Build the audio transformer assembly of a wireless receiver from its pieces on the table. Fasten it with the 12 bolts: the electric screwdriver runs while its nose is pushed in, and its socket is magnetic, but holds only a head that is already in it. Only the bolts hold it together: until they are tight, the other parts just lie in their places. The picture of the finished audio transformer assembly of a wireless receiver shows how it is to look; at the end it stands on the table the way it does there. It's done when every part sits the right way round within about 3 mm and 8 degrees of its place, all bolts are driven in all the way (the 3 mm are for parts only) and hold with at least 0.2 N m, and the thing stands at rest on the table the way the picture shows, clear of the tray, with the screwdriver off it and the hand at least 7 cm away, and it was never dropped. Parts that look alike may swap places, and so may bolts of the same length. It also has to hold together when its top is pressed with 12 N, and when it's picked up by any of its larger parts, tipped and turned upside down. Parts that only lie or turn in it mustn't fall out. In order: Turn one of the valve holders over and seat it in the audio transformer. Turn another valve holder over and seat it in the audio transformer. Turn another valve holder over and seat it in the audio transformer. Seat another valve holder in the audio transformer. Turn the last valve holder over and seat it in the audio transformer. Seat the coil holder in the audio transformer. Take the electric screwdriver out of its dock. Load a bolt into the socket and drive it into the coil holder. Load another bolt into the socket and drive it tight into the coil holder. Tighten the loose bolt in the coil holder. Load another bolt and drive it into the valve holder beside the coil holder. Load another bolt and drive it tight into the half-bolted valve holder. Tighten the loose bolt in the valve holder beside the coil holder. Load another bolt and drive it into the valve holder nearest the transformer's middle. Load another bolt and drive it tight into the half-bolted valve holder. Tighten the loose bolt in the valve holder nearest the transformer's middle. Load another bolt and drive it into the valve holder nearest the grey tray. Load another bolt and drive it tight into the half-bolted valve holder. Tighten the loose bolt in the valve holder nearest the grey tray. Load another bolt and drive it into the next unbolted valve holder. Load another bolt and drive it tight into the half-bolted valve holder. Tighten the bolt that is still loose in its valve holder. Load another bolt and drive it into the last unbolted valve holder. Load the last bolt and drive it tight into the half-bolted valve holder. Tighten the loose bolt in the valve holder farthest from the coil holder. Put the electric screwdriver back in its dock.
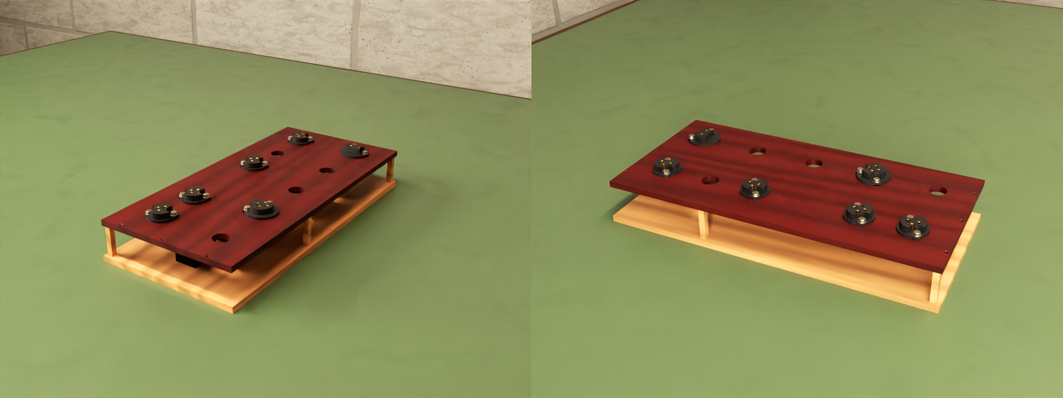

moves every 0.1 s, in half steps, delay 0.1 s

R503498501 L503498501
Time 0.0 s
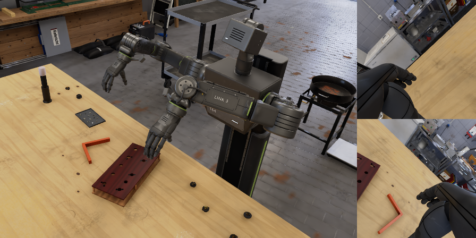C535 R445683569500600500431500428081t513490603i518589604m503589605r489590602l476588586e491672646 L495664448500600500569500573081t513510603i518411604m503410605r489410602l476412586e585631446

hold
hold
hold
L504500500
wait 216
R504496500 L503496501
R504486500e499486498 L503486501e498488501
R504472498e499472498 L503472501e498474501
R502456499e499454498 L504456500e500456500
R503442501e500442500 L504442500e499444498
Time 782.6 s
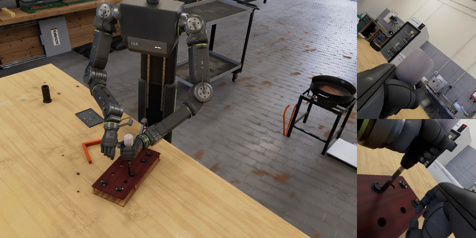C535 R448736511500597474502474403003t515528591i515551592m505536562r492534555l482533550e412696612 L453709495404494472471512595000t529447586i517470559m505471559r492475555l482475553e538688575

hold
hold
hold
hold
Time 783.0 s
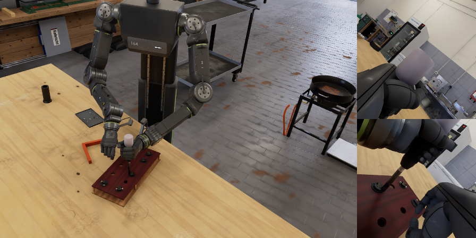C535 R448736511500597474502474404003t515528591i515551592m505536562r492534555l482533550e412696612 L453709495404494472471512595000t529447586i517470559m505471559r492475555l482475553e538688575

Li501491488
Lm499492490r499490488
hold
L500500504
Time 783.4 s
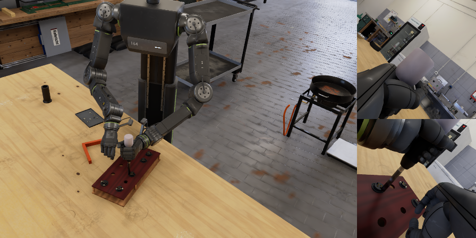C535 R448736511500597474502474403003t515528591i515551592m505536562r492534555l482533550e412696612 L453710495404494472471512595000t529447586i517470559m504471559r493475555l482475553e538688575

L502498504
L502494504
L504492503
L502490504
L502488504
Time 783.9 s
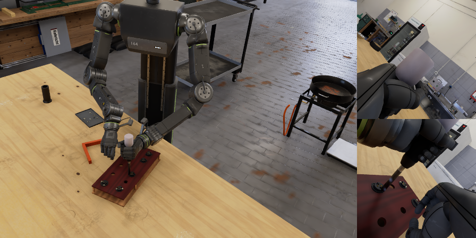C535 R448736510500597474502474403003t515528591i515551592m505536562r492534555l482533550e412696612 L454709495404493472471512595000t529447586i517470559m504471559r493475555l482475553e539689575

L500486504m500492490
L502490504
hold
L501496502
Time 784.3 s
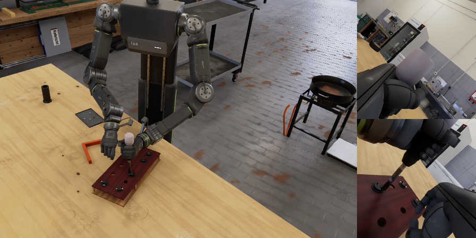C535 R448736510500597474502474403003t515528591i515551592m505536562r492534555l482533550e412696612 L454708495404493472471512595000t529447586i517470559m504471559r493475555l482475553e540689575

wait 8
Ll500491485
L499492503
L499484503
L499478503
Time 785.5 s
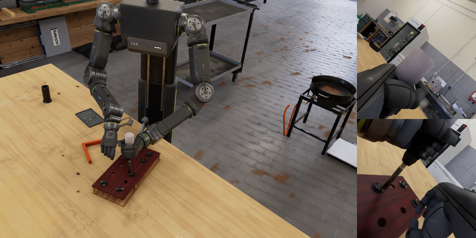C535 R448736510500597474502474403003t515528591i515551592m505536562r492534555l482533550e412696612 L454707495404492472471512595000t529447586i517470559m504471559r493475555l482475553e540689575

L500474504m500492490
L500478504
hold
hold
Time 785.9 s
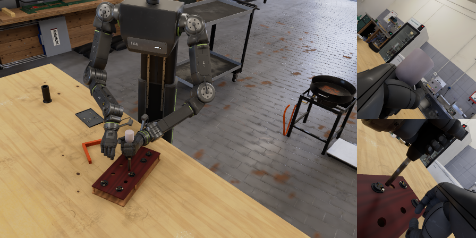C535 R448736510500597474502474403003t515528591i515551592m505536562r492534555l482533550e412696612 L454704495404493472471512595000t529447586i517470559m505471559r493475555l482475553e541689576

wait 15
Lr499490489
hold
hold
hold
hold
hold
hold
hold
hold
hold
hold
R496500513502500499500e487500500 L505498509503498501500
R489502526504498498500 L513498516505494506500
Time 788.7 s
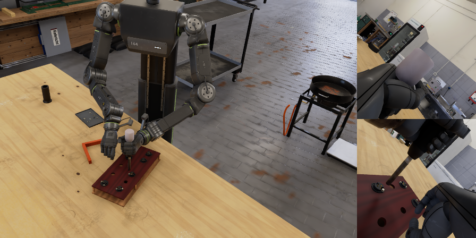C535 R448736510500597474502474403003t515528591i515551592m505536562r492534555l482533550e412696612 L454703495404492472471512595000t529447586i517470559m505471559r493475556l482475553e541689576

R478504549504494495500 L526496529511488512500
R468508573505490493500 L540492543516484519500
R458512589507488492500 L548492554521480523500
R454514598509488491500 L553490558523478527500l499492485
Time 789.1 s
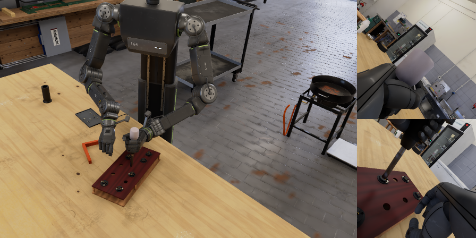C535 R444737519504597476505476403003t515528591i515551592m505536562r492534555l482533550e406697617 L459703500407488465464503593000t529447586i517470559m505471559r493475556l482475553e544693582

R453514605511488490500 L553488560524476528500
R456514611511486490500 L553486560524476528500
R455516613511486490500 L556488561524476528500
R453518614511486490500 L559490562524476530500
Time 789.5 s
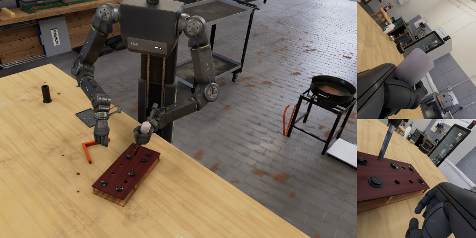C535 R437739534509598481510481402003t515528591i515551592m505536562r492534555l482533550e393696630 L467701508415480452454486588000t529447586i517470559m505471559r493475556l482476553e549698596

R451518615513486491500 L562490563524474530500r498491488
R451516615513486491500 L562490563524474530500l500491485
R451516611512486489500 L561500561524474530500
R452516608511486490500 L560514559524476530500
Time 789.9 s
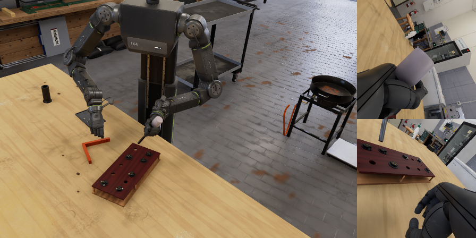C535 R429743556516598490518487403003t515528591i515551592m505536562r492534555l482533550e380690644 L479700519428475435446463575000t529447586i517470559m505471559r492475555l482475553e554700609

R453514605511486490500 L558534560524476530500
R456514606511486490500 L558550560524474530500l500491485
R455512609512486489500 L558562560526474529500
R456512612511486490500 L558566560526474529500r499490489
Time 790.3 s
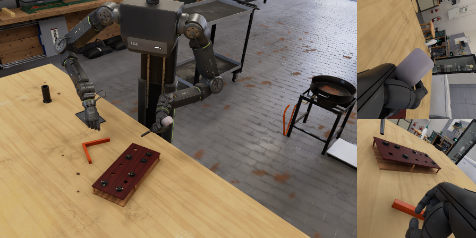C535 R422745571522598496524490403003t515528591i515551592m505536562r492534555l482533550e368679655 L488704527440474424444445563000t529447586i517470559m505471559r492475555l482475553e557700621

R452514612511486490500 L557568558526474529500
R452516612511486490500 L556568557524474530500i501491489
R452516608511488490500 L556566557524474528500
R454516602512488492500 L558566556525476527500
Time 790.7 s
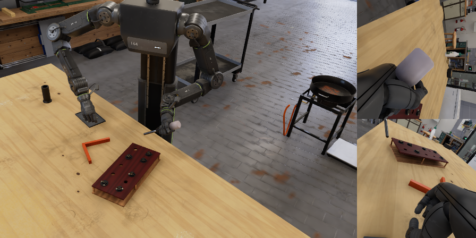C535 R413748593528596505533495406003t515528591i515551592m505536562r492534555l482533550e359664660 L500717538459477412448426543000t529447586i517470559m505471559r492475555l482475553e558699633

R454516598512488492500 L557562554524476526500
R455514593510490493500 L551560550522478525500r499490488
R458512585508492494500 L545554544520480521500
R469510572508492494500 L534542536516486519500
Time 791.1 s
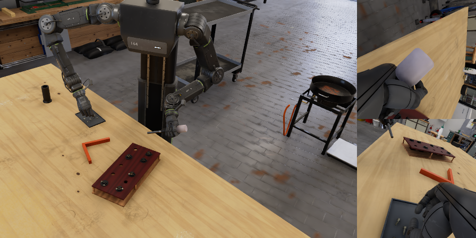C535 R406750609532594512539498408003t515528591i515551592m505536562r492534555l482533550e353651656 L509728546474484405456414527000t529447586i516470559m505471559r492475555l482475553e560696642

R482506552 L524528526511490512500
L514514515
hold
R502500504 L504502503503498501500
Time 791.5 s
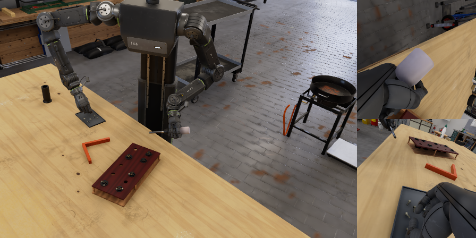C535 R402751617534593515541500409003t515528591i515551592m505536562r492534555l482533550e351646654 L513733550480488403460410520000t529447586i516470559m505471559r492475555l482475553e561695645

hold
L501500502503500501500
hold
hold
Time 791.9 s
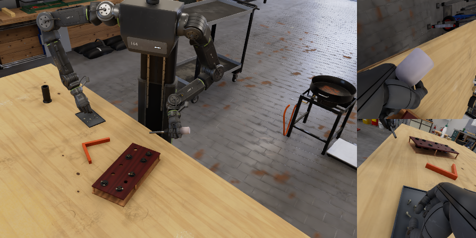C535 R402751617534593515541500409003t515528591i515551592m505536562r492534555l482533550e351646654 L513733551480488403461410519000t529447586i516470559m505471559r492475555l482475553e560694646

Lr500490488
Li502491488
hold
hold
hold
Lr499490489
hold
hold
Lr498491488
hold
Li501491488
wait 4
Lr499490489
hold
R504502498500498500500
R511508495500494500500
R516514492500492500500
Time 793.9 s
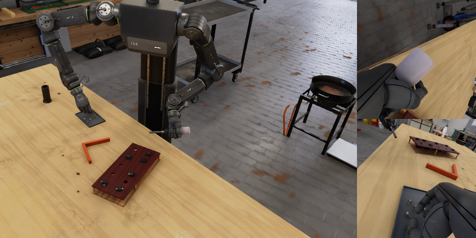C535 R402752617534593516542500409003t515528591i515551592m505536562r492534555l482533550e351646654 L513733551480489403461410519000t529447586i517470559m505471559r492475555l482475553e561694646

R520520490500490500500
R519522493 L502498499
R513520495501494502500
R508518498
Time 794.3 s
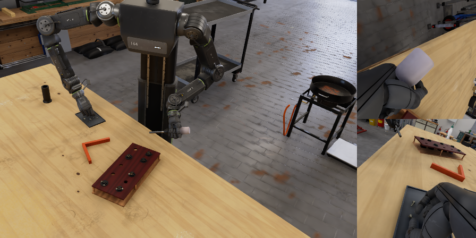C535 R405755615533593517546500411003t515528591i515551592m505536562r492534555l482533550e352650650 L513733550480489403461410519000t529447586i517470559m505471559r492475555l482475553e561694646

R504514500 Lm499492490
R500510500500500500500t500505500i501495500
R500506500 Li501491488
R502504499i501495500
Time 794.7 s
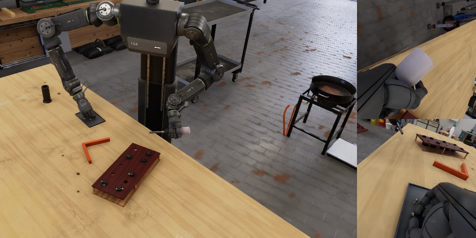C535 R406757615533593518547501412001t515529591i515550592m505536562r492534555l482533550e353652649 L513733550480489403461410519000t529447586i517470559m504471559r492475555l482475553e561694645

Rt500503500i501495499
R502502499
Rt499500500i500497500
Rt500500499i500499499m500500499r500500499l500500499
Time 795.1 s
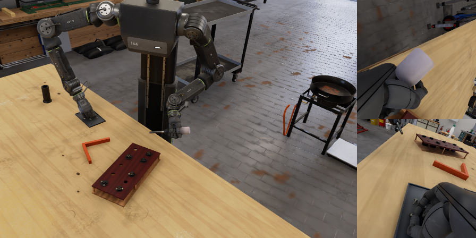C535 R406758615533593518547501412000t515533590i516544592m505536562r492534555l482533550e353652649 L513733550480489403461410519000t529447586i517470559m504471559r492475555l482475553e561694645

R502504499m500500498r500500498l500500498
Lm500492490
Rm500500498r500500498
Rl500500499
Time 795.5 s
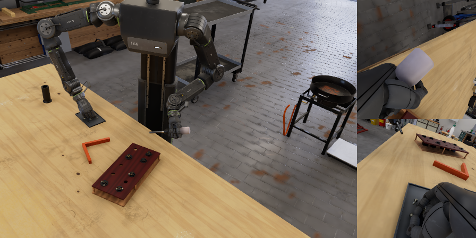C535 R406758615533593518547501412000t515532589i516544591m505537560r492534553l482533548e353653648 L513733550480489403461410519000t529447586i517470559m504471559r492475555l482475553e561694645

hold
Rm500500499
hold
hold
hold
hold
Ll499492486
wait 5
Ll500492485
R500500500
R500496500 Lm500492490
R500490500
R500484500
